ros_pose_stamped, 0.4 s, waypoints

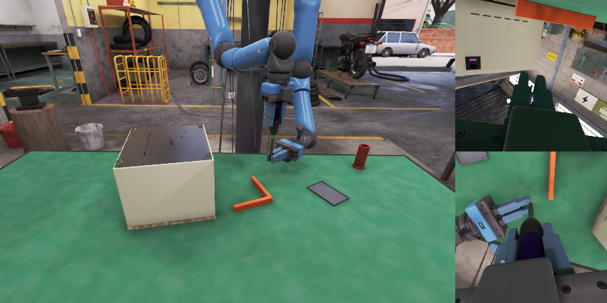R 488 111 234, -1 0 -100, 63 -78 -1, 31. L 479 117 92, 76 -65 -2, 65 76 1, 9. Base. Camera 1218 66 492, -88 -13 -46, -15 99 1
right_pose: {position: {x: 0.4881, y: 0.1107, z: 0.2336}, orientation: {x: -0.943, y: -0.332, z: 0.002, w: 0.003}}
right_gripper: {position: 0.0312}
left_pose: {position: {x: 0.4790, y: 0.1167, z: 0.0920}, orientation: {x: 0.249, y: 0.670, z: -0.240, w: 0.657}}
left_gripper: {position: 0.0092}
base: {forward: 0.0000, left: 0.0000, turn_left: 0.000}

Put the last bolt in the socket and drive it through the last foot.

right_pose: {position: {x: 0.4878, y: 0.1100, z: 0.2328}, orientation: {x: -0.943, y: -0.332, z: 0.002, w: 0.001}}
right_gripper: {position: 0.0214}
left_pose: {position: {x: 0.4795, y: 0.1165, z: 0.0930}, orientation: {x: 0.249, y: 0.669, z: -0.240, w: 0.658}}
left_gripper: {position: 0.0115}
